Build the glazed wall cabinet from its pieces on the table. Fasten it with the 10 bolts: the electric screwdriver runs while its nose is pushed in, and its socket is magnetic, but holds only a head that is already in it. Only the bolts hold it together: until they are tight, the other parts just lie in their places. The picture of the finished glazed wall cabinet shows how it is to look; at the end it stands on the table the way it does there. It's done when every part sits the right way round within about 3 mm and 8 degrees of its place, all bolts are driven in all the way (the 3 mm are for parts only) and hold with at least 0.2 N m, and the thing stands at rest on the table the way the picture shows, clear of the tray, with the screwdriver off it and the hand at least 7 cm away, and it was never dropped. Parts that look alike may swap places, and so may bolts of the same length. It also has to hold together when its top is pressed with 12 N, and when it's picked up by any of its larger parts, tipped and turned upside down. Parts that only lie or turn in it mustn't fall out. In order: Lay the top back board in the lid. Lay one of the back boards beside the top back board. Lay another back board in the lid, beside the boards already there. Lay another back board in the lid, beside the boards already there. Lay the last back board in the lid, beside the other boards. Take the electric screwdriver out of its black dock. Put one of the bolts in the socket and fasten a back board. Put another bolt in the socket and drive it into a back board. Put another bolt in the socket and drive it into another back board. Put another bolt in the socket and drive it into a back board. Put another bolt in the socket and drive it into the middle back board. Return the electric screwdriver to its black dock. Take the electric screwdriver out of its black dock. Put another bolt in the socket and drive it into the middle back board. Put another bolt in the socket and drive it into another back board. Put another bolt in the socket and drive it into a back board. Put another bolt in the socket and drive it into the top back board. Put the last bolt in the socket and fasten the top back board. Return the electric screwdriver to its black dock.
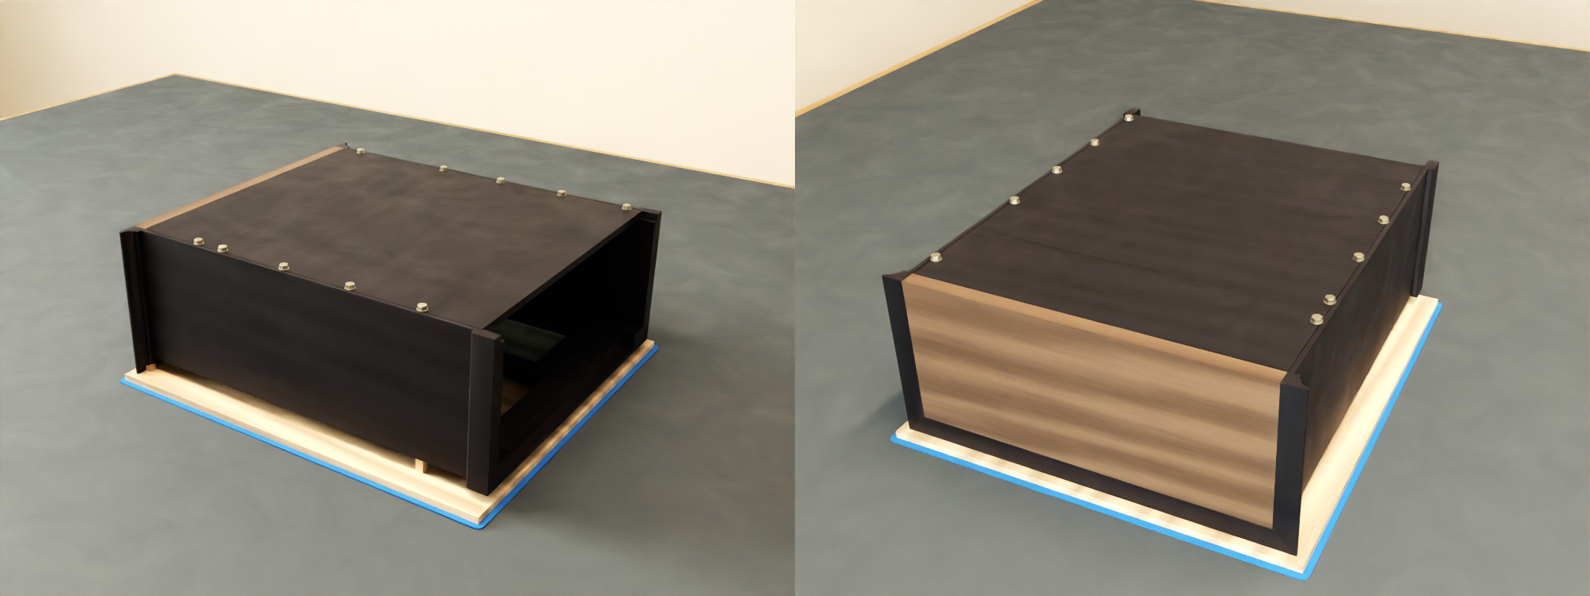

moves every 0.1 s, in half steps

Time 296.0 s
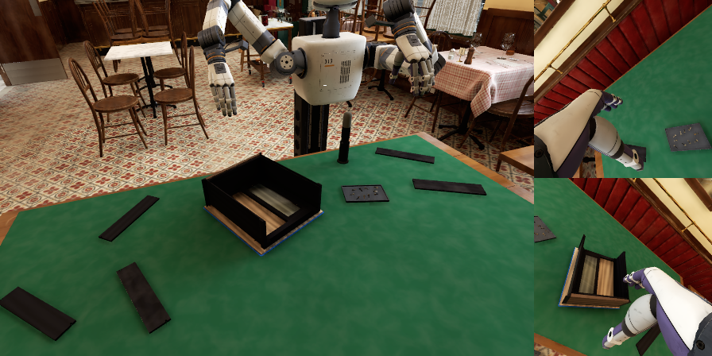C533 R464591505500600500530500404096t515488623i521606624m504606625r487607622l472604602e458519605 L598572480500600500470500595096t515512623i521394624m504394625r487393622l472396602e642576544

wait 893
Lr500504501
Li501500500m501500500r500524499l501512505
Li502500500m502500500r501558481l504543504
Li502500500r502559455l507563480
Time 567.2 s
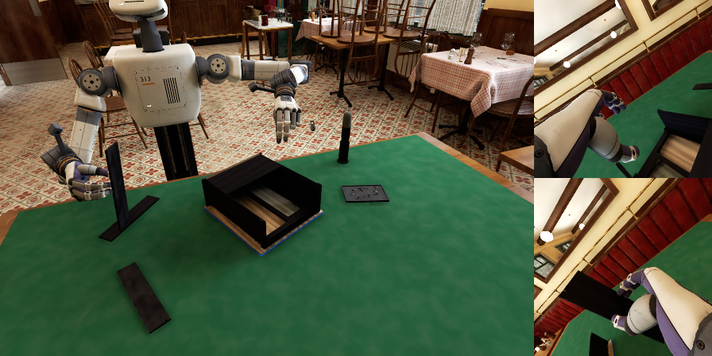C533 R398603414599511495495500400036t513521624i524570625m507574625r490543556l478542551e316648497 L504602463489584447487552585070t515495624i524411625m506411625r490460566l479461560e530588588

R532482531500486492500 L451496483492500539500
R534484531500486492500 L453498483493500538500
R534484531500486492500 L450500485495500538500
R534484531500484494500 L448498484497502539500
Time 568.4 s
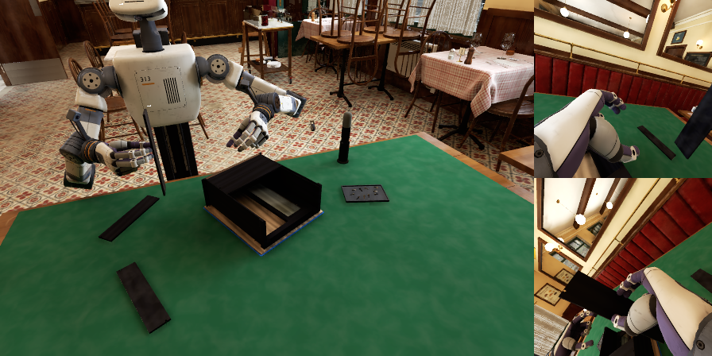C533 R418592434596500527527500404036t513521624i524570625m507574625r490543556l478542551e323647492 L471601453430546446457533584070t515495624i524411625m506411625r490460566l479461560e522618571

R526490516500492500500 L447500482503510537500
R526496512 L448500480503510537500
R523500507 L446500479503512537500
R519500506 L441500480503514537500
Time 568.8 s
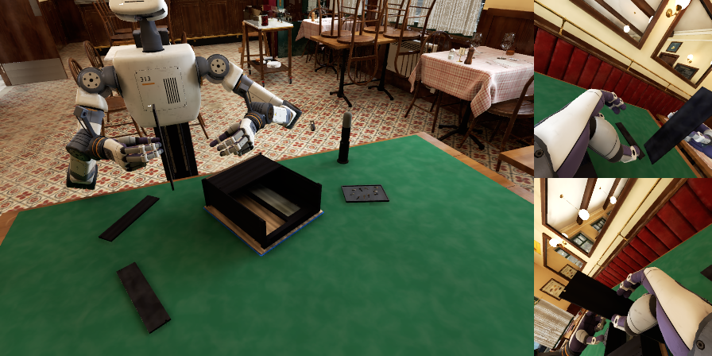C533 R423591437595500530530500405036t513521624i524570625m507574625r490543556l478542551e326646490 L459600449416528453457519588070t515495624i524411625m506411625r490460566l479461560e516627564

R515500505 L442500478506514535500
R511500505 L440502477507516533500
R507500504 L440502477507516533500
L440500477508514530500
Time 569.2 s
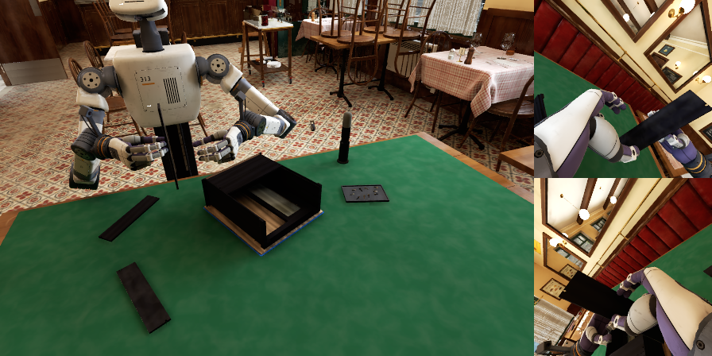C533 R425591438595500530530500405036t513521624i524570625m507574625r490543556l478542551e328647490 L449600445408510462462507592070t515495624i524411625m506411625r490460566l479461560e509633556

R500500500 L441500480507510519500e469520459
L443500481503506509500
L450502485
L462502488
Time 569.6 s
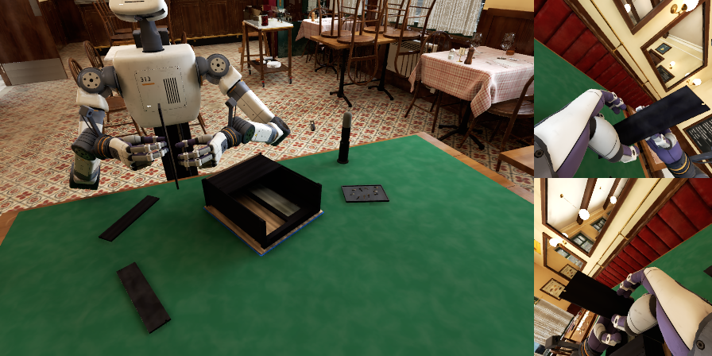C533 R426591438595500530530500405036t513521624i524570625m507574625r490543556l478542551e328647490 L436600441405500468468500595070t515495624i524411625m506411625r490460566l479461560e502637548

L481502494
L494500498
hold
hold
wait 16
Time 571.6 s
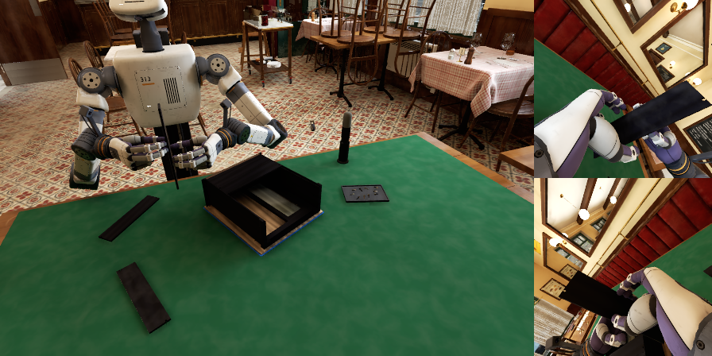C533 R425591438595500530530500405036t513521624i524570625m507574625r490543556l478542551e328647490 L433600440405500468468500595070t515495624i524411625m506411625r490460566l479461560e500639546

L497500497496500499500
L493502496490500497500
L492504493489498496500
L492504493489498496500
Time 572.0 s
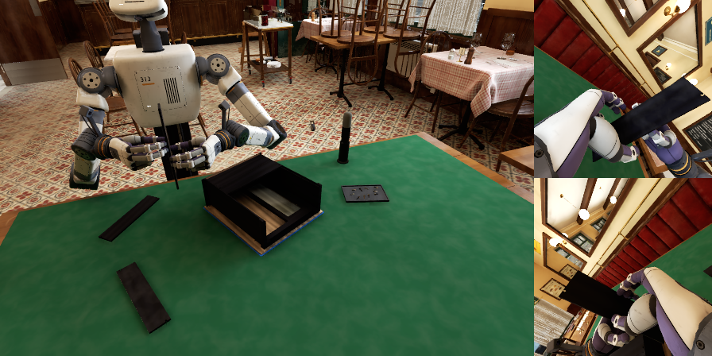C533 R425591438595500530530500405036t513521624i524570625m507574625r490543556l478542551e328647490 L432600439406500467467506594070t515495624i524411625m506411625r490460566l479461560e500639546

hold
hold
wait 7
L498500499498502499500
L496502499
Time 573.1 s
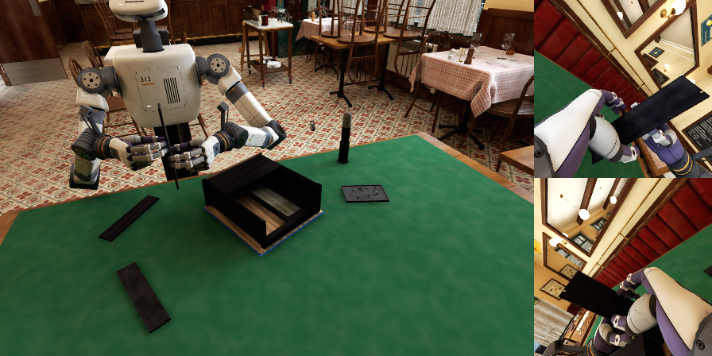C533 R425591438595500530530500405036t513521624i524570625m507574625r490543556l478542551e328647490 L431600439405500467467508594070t515495624i524411625m506411625r490460566l479461560e499639546

hold
hold
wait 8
Lt500494500i500505500m500505500
hold
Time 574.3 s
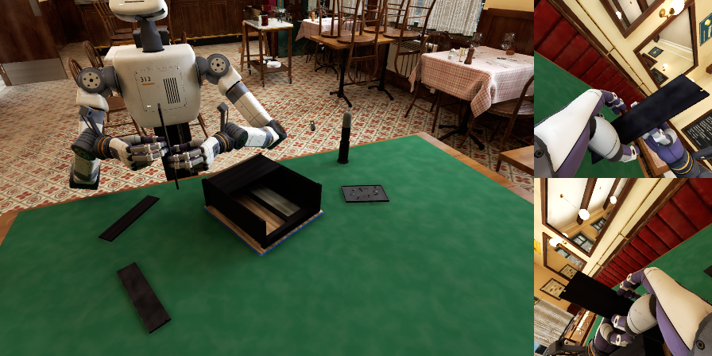C533 R425591438595500530530500405036t513521624i524570625m507574625r490543556l478542551e328647490 L431601439405500468468509594064t515493624i524413625m506413625r490460566l479461560e499639545

Lt500494500i500505500m500505500
Lt500495500i500505500m500505500
Lt500496500i500505500m500505500
Lt500496500i500505500m500505500
